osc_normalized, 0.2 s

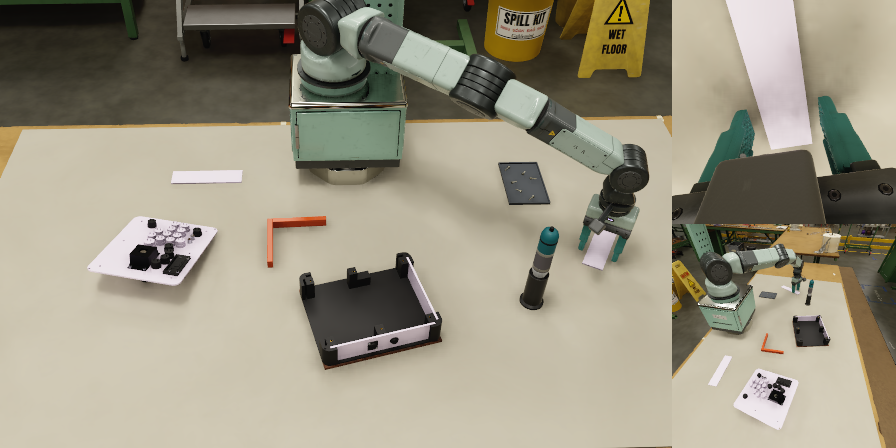R 336 533 21, 0 0 -100, 50 87 0, 60. Camera 1419 -57 1168, -71 2 -70, 2 100 0

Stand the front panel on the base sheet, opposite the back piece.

[0.000, 0.003, -0.025, 0.000, 0.000, 0.000, -0.28]
